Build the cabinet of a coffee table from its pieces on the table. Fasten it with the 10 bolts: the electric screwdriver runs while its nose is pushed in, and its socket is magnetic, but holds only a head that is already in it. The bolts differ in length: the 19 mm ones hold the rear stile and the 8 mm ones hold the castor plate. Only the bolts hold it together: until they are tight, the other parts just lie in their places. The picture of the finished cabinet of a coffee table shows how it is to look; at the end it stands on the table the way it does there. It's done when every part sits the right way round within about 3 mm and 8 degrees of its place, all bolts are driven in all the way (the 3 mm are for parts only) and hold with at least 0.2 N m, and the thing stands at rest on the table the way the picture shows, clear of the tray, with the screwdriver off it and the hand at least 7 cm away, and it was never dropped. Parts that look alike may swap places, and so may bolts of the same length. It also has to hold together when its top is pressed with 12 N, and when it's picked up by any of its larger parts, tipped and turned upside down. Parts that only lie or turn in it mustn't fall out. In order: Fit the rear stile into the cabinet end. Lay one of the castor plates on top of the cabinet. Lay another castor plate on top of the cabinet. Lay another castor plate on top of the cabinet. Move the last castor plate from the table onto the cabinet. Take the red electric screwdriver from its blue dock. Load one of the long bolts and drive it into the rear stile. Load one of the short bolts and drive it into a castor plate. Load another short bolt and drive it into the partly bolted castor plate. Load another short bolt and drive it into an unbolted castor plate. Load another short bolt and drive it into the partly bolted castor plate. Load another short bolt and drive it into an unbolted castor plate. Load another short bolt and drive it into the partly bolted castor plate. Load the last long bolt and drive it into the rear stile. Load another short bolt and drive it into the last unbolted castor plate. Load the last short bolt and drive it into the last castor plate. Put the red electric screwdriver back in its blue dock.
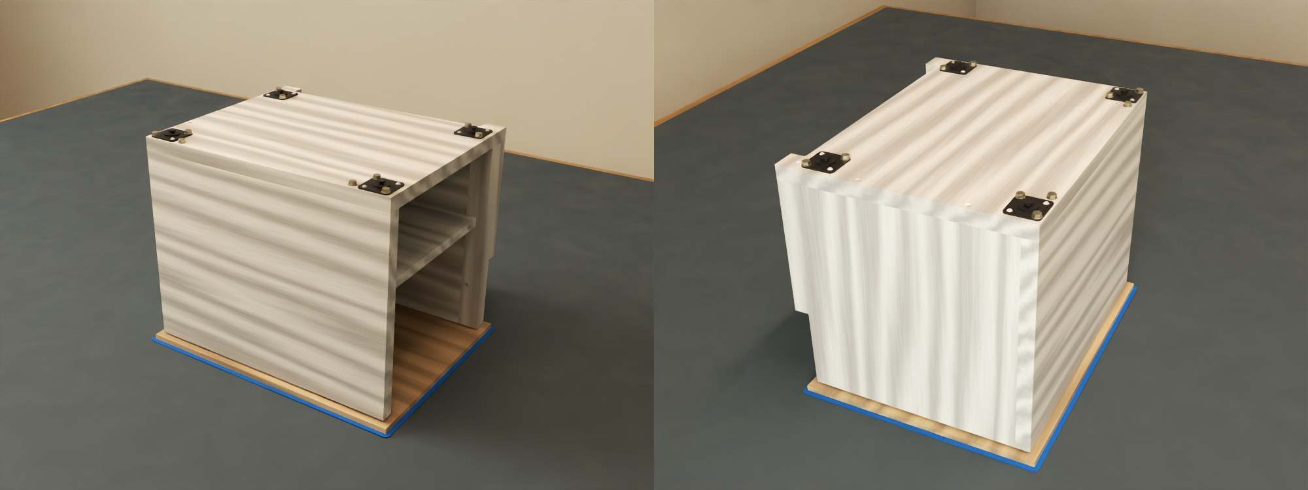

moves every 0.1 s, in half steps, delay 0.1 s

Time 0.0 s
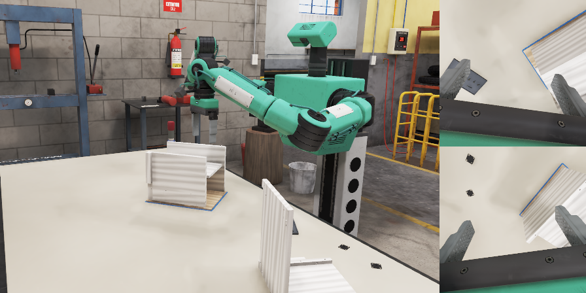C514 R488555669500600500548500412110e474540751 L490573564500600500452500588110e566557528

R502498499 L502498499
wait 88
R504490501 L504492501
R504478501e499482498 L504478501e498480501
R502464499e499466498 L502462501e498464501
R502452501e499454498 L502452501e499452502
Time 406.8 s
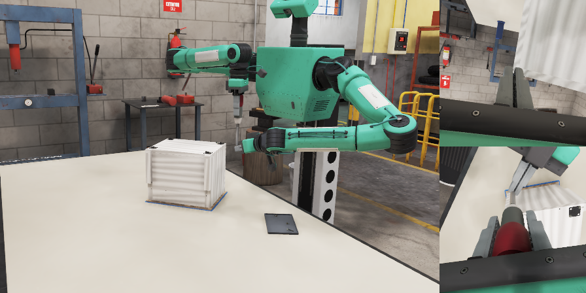C514 R519561616501600501465501406036e459516685 L519594616444534576419500441002e637562545

R501500504500566500500
R501500504500564500500
R499500502500566500500
R499500502500566500500e501488502
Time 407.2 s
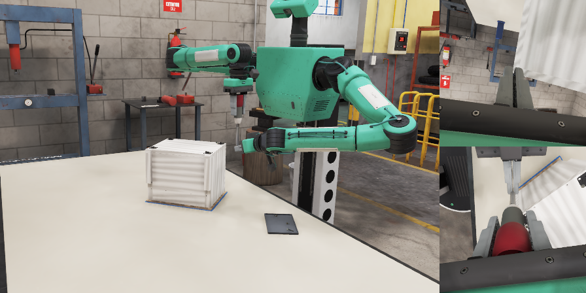C514 R519561616501600500421501439036e458514686 L519594616444533576419500441002e637562545

R501500504501566502500
R501500504501564502500
R501502504500540500500
R499504504500502500500
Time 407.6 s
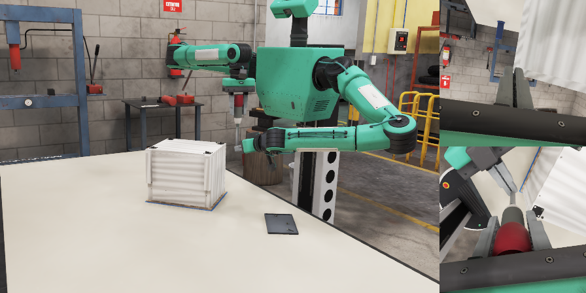C514 R519561616501600500403501477036e459512686 L519594616444534576419500441002e637562545

R499502504500486500500
hold
hold
hold
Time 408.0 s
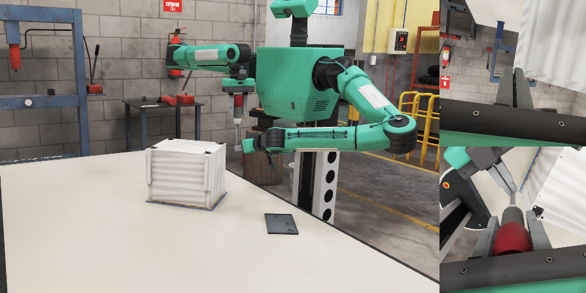C514 R519562616501600500404501472036e458512686 L519594616444534576419500441002e637562545

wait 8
R499498504
R499494504
hold
hold
R499500502
hold
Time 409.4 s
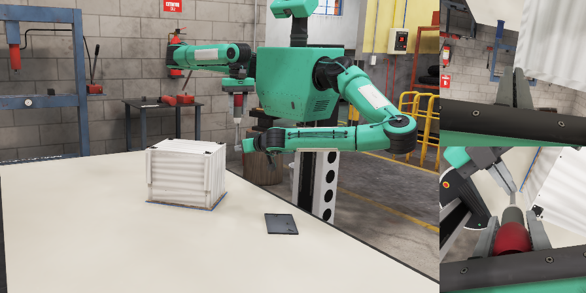C514 R519561616501600500404501471036e458512687 L519594616444533576419499441002e637562545

R501502504500486500500
R501500504499464502500
R501500504499448502500
R501500502500438500500
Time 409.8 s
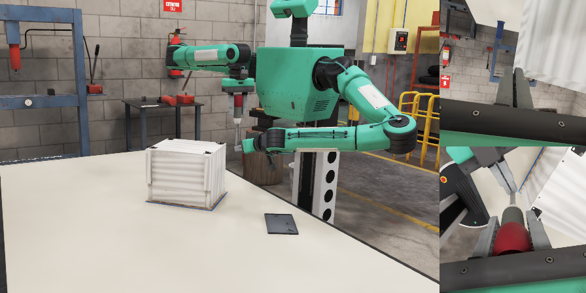C514 R519562616501600500409501460036e458512687 L519594616444533576419500441002e637562545

R501500502500434500500
R501500504498434501500
R501500504498436501500
R501498504498436501500
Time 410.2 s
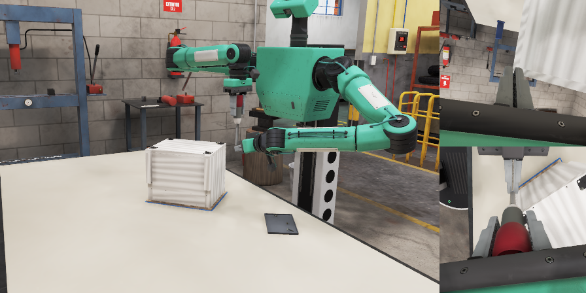C514 R519562616501600500442501419036e458515686 L519594616444533576419499441002e637562545

R501498502500434500500
R501498502500434500500
R501498502498434501500
R499498504498434501500
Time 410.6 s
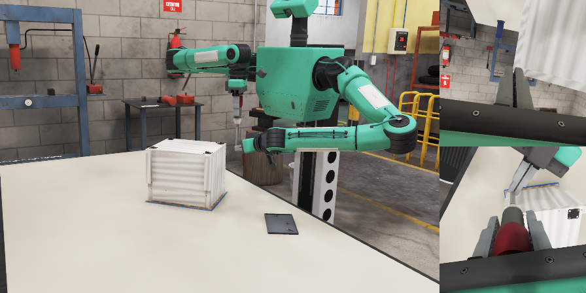C514 R519562616501600501481501402036e458516686 L519594616444533576419499441002e638562545

R499500504498456501500
R499502504500492500500
R499500502500512500500
hold
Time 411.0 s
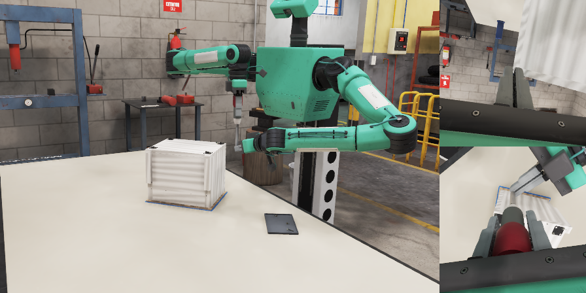C514 R519562616501600500510500400036e458518686 L519594616444533576419500441002e637562545

R501498504499504502500
R501498504
hold
R499498502500500500500
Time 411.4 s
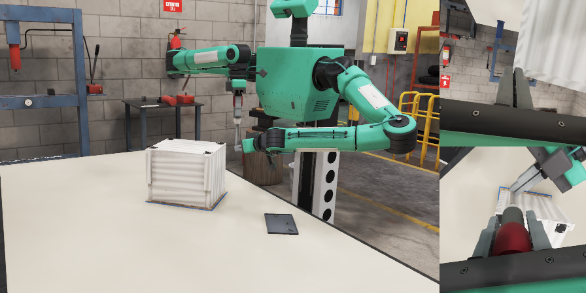C514 R519562616501600500505500400036e458517686 L519594616444533576419500441001e637562545

hold
hold
R501500504
hold
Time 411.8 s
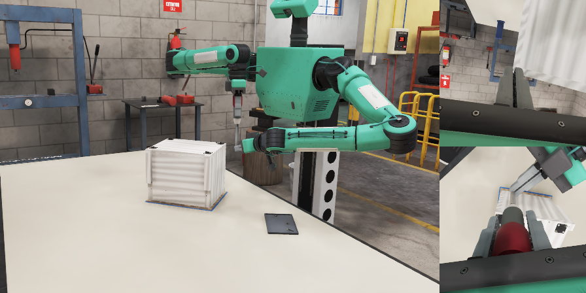C514 R519562616501600500505500400036e458517686 L519594616444533576419500441002e637562545

hold
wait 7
L501498502500500500515
L501498502500500500508
hold
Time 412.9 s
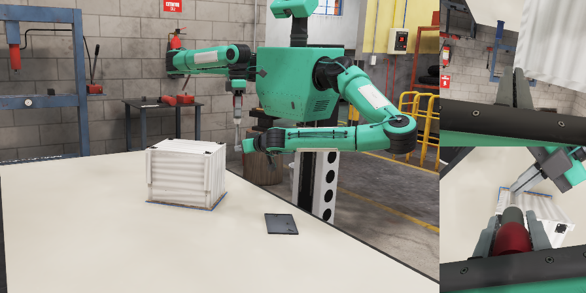C514 R519562616501600500505500400036e458517686 L519594616444533576419500441004e637562545

L501498504
R501494502 L502498501
R499488502 L505498496
R495480504 L509500489498500499500
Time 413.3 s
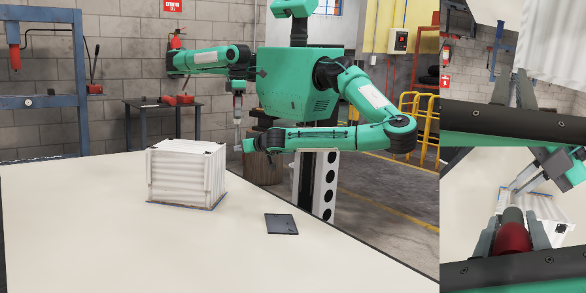C514 R519562616501600500505500400036e458517686 L520594616444533576419500441010e638562545

R484472503500504500500 L518504476494500494500e512476492
R469468501500506500500 L526512461490500486500
R449466499500508500500 L534522446483500478500
R430466496500512500500 L538532434476500470500
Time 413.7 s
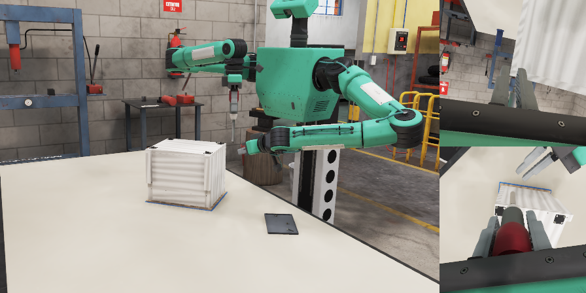C514 R514557616501600500503500400036e457515688 L524596609447541574420502441010e641557544

R415472495500514500500 L540540427469498461500
R402478494501516502500 L543548422466496456500
R396486494499518502500 L544548418461496455500
R396492494498518501500 L545546415461496455500
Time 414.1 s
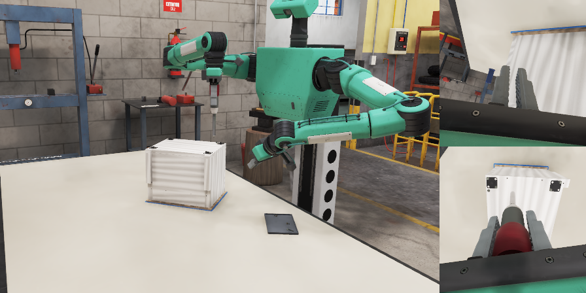C514 R495552613501600501492501400036e454513695 L533605592462570560423512437010e644548542

R398496494500516500500 L549546414459494456500
R399498491500516500500 L553546413457492457500e481482491
R395496492501518502500e497494509 L551544413456492457500
R393494491501518502500 L549542414454492460500
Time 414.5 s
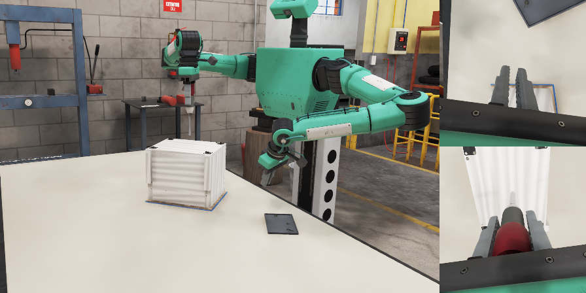C514 R472552611501600500479501402036e452514700 L544615573486593535431516429010e642543541

R395496490499516502500 L547542414454492460500
R403504492498516501500 L549544414455492462500
R416508492500514500500 L545538415455492463500
R436512495501510502500 L540534425459492469500
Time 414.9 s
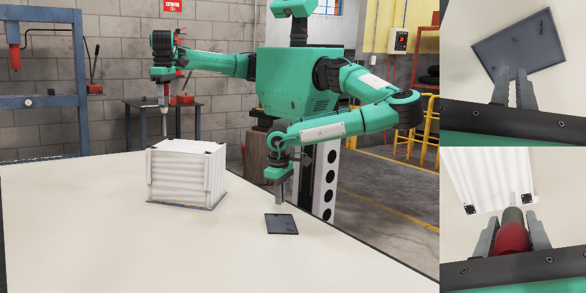C514 R448553608501600501466501406036e452513700 L555626552516599500441509420010e635543539

R457512496501506502500 L531534438465494475500
R475512499499504502500 L524536455471496482500
R488510502 L517534474481498487500
R497506503 L509526489489500493500
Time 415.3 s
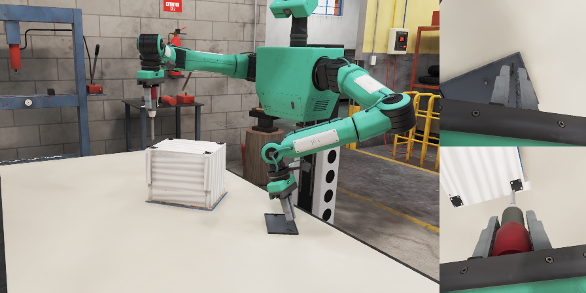C514 R441556607500600500463500407036e452515699 L561633541531593481445501416010e629546539

R501502504 L504516499
L502508501
L501502502
hold
